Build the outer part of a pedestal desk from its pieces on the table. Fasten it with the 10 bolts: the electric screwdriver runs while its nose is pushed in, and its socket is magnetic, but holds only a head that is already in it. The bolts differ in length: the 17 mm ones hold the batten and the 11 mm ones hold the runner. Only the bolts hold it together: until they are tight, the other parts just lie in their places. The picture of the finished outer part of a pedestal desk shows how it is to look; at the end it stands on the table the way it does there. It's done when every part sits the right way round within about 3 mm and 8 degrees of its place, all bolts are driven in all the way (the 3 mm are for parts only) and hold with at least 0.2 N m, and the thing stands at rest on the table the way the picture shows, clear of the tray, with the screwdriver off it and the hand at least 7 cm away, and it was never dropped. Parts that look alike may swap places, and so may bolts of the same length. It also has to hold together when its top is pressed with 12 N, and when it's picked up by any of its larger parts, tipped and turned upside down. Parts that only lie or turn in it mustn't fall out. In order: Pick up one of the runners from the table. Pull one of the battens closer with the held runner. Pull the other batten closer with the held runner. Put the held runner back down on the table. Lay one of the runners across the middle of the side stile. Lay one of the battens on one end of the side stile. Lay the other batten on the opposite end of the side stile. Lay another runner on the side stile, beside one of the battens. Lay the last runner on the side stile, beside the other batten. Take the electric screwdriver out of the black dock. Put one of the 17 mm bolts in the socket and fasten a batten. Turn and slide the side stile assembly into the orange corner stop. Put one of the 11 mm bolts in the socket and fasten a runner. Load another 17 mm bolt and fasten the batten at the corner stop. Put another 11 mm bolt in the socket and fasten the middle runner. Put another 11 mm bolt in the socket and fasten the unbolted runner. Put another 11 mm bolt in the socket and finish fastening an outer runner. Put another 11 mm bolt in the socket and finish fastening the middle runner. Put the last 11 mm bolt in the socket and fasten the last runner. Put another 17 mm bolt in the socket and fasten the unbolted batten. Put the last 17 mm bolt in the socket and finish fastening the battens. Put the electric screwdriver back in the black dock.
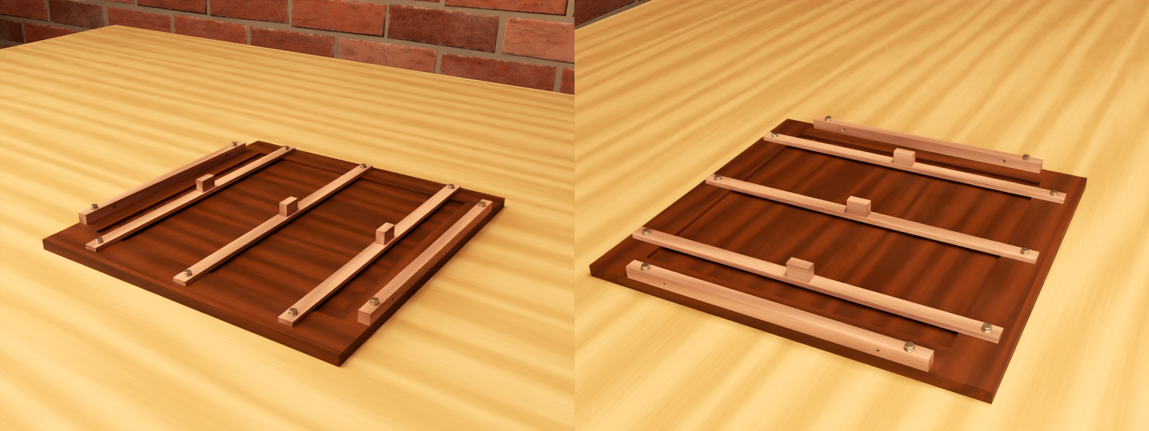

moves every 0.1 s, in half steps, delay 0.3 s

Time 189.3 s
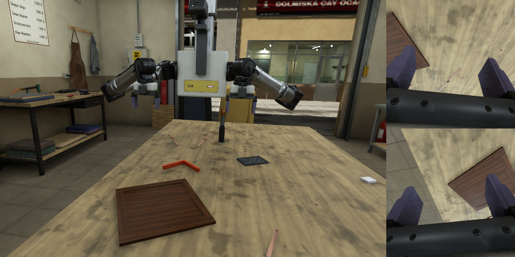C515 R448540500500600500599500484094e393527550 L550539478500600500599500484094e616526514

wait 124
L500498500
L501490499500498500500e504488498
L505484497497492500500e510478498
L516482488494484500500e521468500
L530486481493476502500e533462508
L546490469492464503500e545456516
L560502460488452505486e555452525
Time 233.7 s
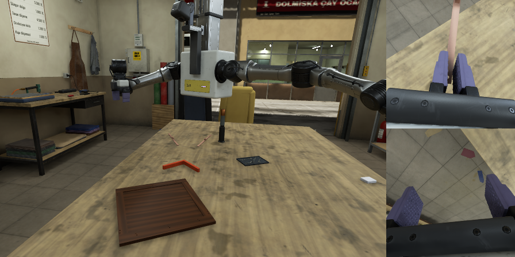C515 R399540560500600500571500429094e384527636 L655541383544560434417500444012e613499490

B507492420
B508492419
B508493420
B508494423
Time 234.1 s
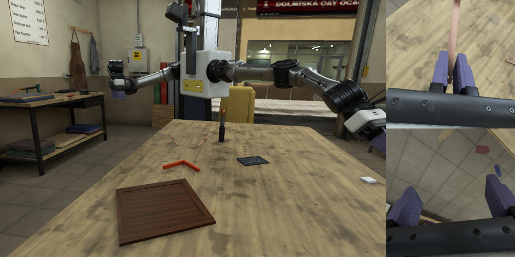C515 R387540586500600500555500416094e388527665 L602541361530560426407500462012e581499474

B507495428
B507496435
B506497444
B505498454
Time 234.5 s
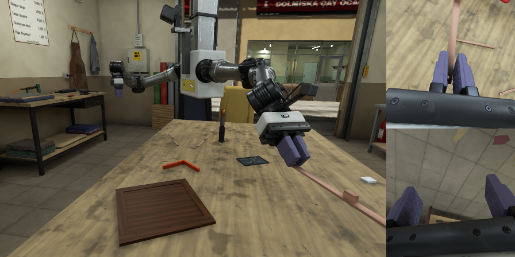C515 R380540617500600500534500406094e399527693 L539541349513560421401500484012e545499463

B504498466
B502499479
hold
hold
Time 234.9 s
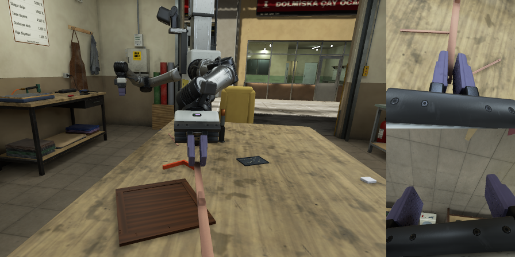C515 R380540638500600500520500402094e409527708 L495541349501560420400500499012e521499461

L503498497
hold
hold
hold
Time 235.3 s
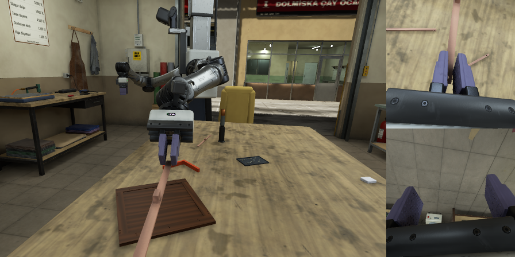C515 R380540641500600500517500402094e410527709 L489540349499560420400500502012e519499460

hold
hold
hold
hold
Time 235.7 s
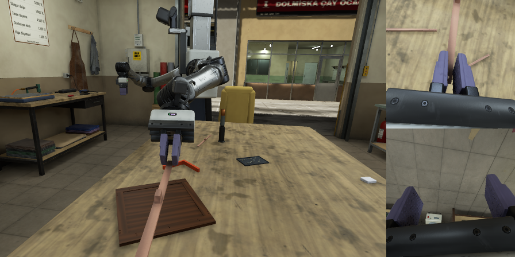C515 R380540641500600500517500402094e410527709 L489541349499560420400500502012e519499460

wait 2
R500506500 L500506500
R500516500e500516500 L500516500
R500528500e500528500 L500528500
R500536500e499540499 L500538500e500538500
R500542500e499544499 L500542500e500544500
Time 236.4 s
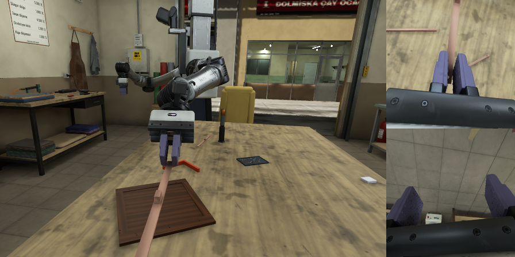C515 R380541641500600500517500402094e410528709 L489542349498560420400500502012e519500460

R500554500e500554500 L500552500e500554500
R500560500e499560501 L500558500e500560500
R500566500e497568500 L500568500e501568501
R500572500e496574502 L500574500e503576500
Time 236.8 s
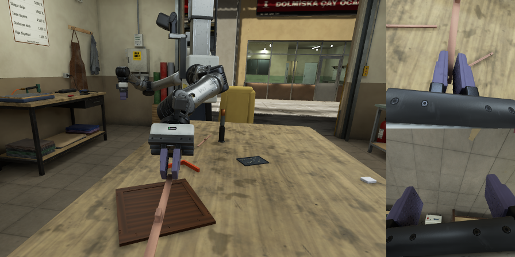C515 R380550641500600500517500402094e410537709 L489551349499560420400500502012e519509460

R500576500e493578502 L503578500e506582500
R501578501e490582502 L504582501e506582500
R501578501e486584504 L500576500e503578497
R501578499e482584505 L499576499e503576497
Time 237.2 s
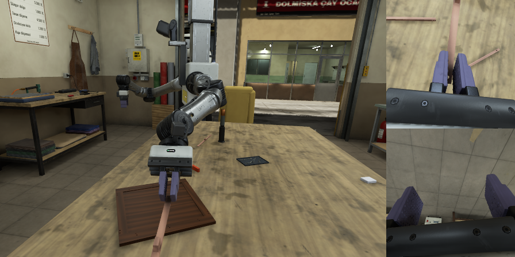C515 R380565641500600500517500402094e411551709 L489566349498560420400500502012e519524461

R499574499e478582507 L499574499e504574496
R500570500e474582509 L499572499e507572495
R500564503e469578510 L500566497e508568494
R501560501e467574511 L500560497e509560492
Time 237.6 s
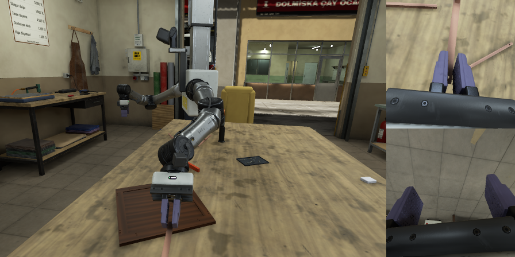C515 R380581641500600500517500402094e414567708 L489582349498560420400500502012e518540461

R500552500e464568511 L500552497e512552492
R500544500e461560511 L497544497e514544491
R500534500e462550512 L497534497e514536491
R500524500e462540512 L499524499e512526492
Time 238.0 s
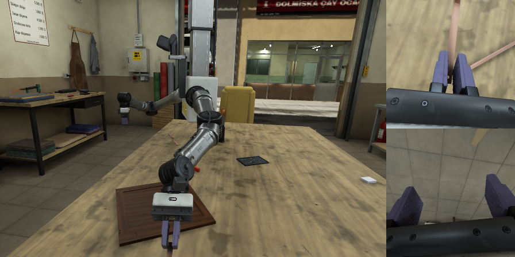C515 R380594641500600500517500402094e415579708 L489594349498560420400500502012e517553462

R500514500e465528512 L500514497e512514492
Re469518510 Le508504494
Re475510507
Re482506505
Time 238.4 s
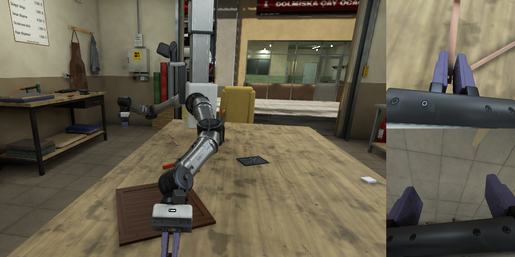C515 R380599641500600500517500402094e413585708 L489600349498560420400500502012e518558461

Le503498500
Re496502502
hold
hold
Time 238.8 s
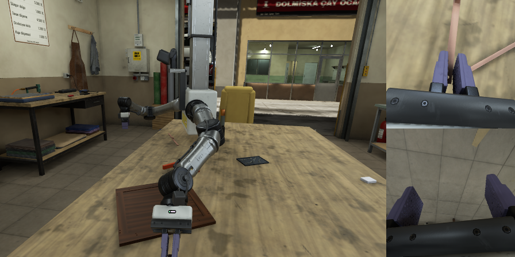C515 R380599641500600500517500402094e410586709 L488600349498560420400500502012e519558460

hold
hold
hold
hold
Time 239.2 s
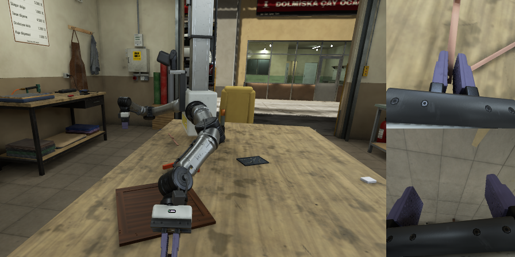C515 R380599641500600500517500402094e410586709 L489600349498560420400500502012e518556460

R500500500
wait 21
L501504501
L503512500
L503520500
L506530500
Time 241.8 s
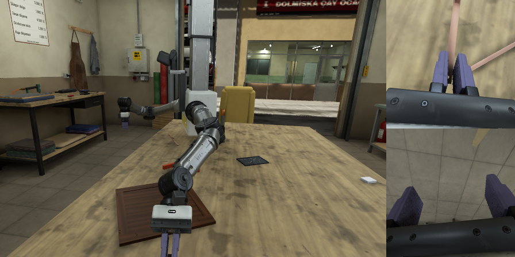C515 R380599641500600500517500402094e410586709 L489600349498560420400500502012e518556460

L508536499500498500500
L510542501
L510538501500496500500
L511530502500494500500
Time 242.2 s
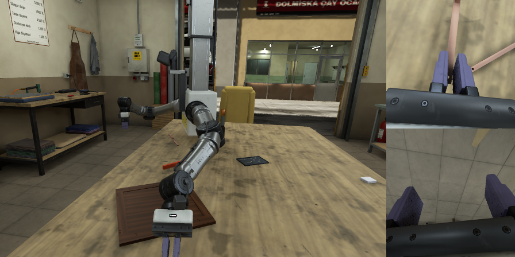C515 R380599641500600500517500402094e410586709 L490605349498561420400500502012e519564461

L514522502501490501500
L519510503503488500500
L521504503503484500500
L523500504503482500500
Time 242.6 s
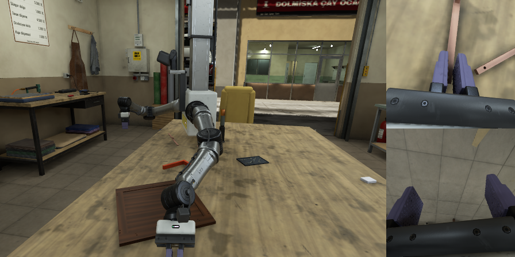C515 R380599641500600500517500402094e410586709 L492612349501561421400500498012e518569461

L523500507503482500500
L523498507503482500500
L523498504501482499500
L523500504500482500500
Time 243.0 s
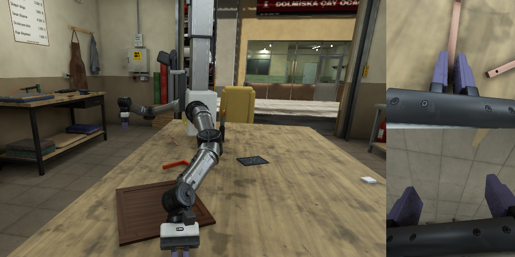C515 R380599641500600500517500402094e410586709 L496613350510562422401500487012e519568461

L522502506500482500500
L520500507500482500500
L520500507501482501500
L522498509501482501500
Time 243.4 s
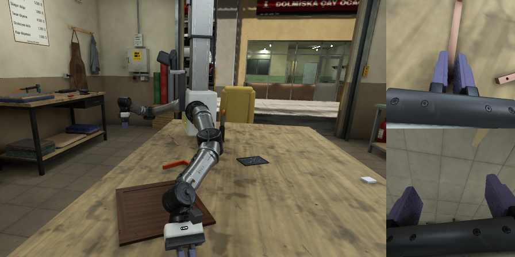C515 R380599641500600500517500402094e410586709 L501613351520563425403500475012e519568461

L522500509503482500500
L519500509501482499500
L518502510500482500500
L519500512500482500500
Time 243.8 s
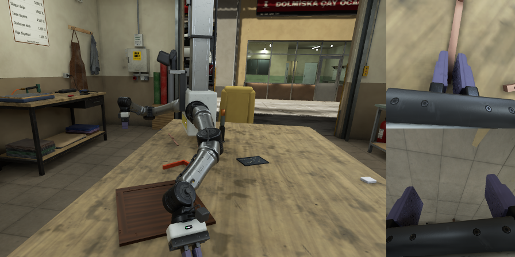C515 R380599641500600500517500402094e410586709 L505613353529564428407500463012e519568461

L519500512500482500500
L518500513500482500500
L518500513501482501500
L518498513503482500500
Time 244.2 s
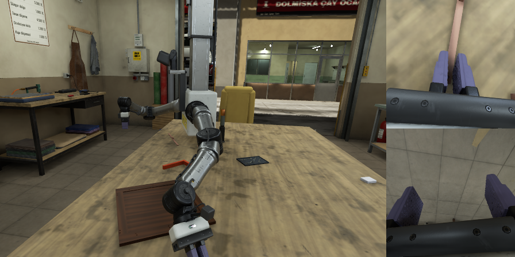C515 R380599641500600500517500402094e410586709 L509613355538564433413500451012e518568461

L516500515501482501500
L516500515500482500500
L516500515500484500500
L516502515501482501500
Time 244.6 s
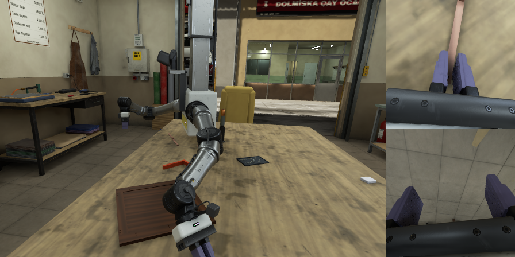C515 R380599641500600500517500402094e410586709 L513613357546565439420500440012e518567461

L515500516500482500500
L514500518500482500500
L514498518501482499500
L514500515501482501500
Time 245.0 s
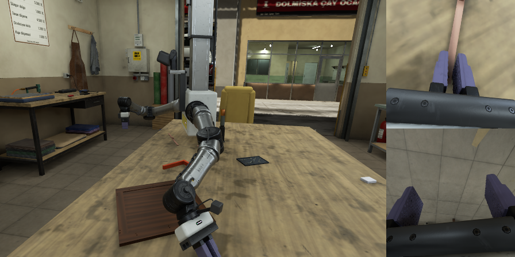C515 R380599641500600500517500402094e410586709 L516613360552565445428500431012e519567461

L512502516501482501500
L514500518500482500500
L512498519500482500500
L511498518500482500500
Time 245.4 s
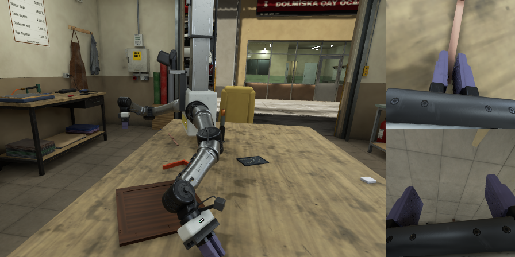C515 R380599641500600500517500402094e410586709 L519613364559565452437500422012e518567461

L510500519501482501500
L508502518501484501500
L507498514500486500500
L505496507500488500500
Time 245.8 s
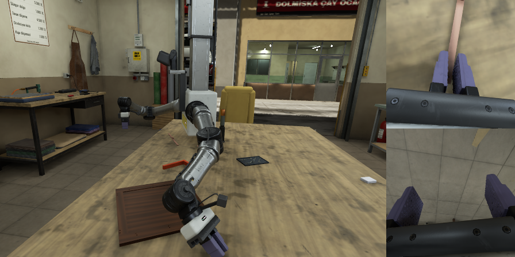C515 R380599641500600500517500402094e410586709 L521613367564566460448500415012e518567461

L502486504
L501476501500496500500
L503466503
L502468504e508442497
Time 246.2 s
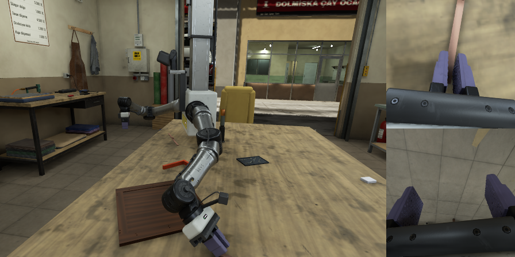C515 R380599641500600500517500402094e410586709 L522612370567566467456500410012e517568461

Re500500500 L500472506
L503484505e496450499
L500490503
hold
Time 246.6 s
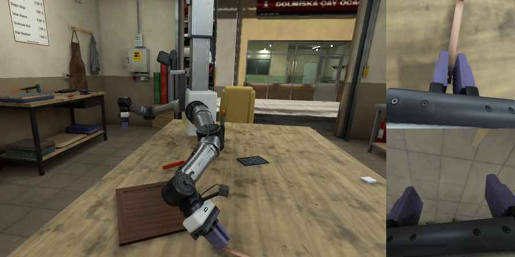C515 R380600641500600500517500402094e410587709 L523606371568566467457500410012e519558460

hold
hold
hold
hold
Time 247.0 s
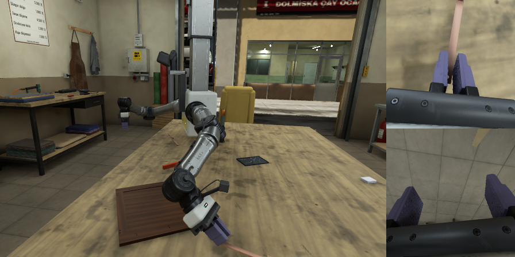C515 R380599641500600500517500402094e410587709 L523604371568566467457500410012e518555460

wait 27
L500492500500502500500
L503486500500504500500
L510480498500508500500
L520482496500514500500
